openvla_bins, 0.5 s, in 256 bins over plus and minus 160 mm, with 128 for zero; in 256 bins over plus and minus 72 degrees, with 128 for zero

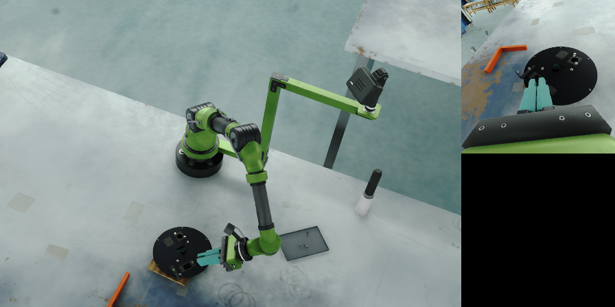R -84 317 1783, -89 27 36, 7 -71 70, 6. Camera 2383, 9 -66 -75

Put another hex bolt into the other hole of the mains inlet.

86 138 124 135 115 137 15
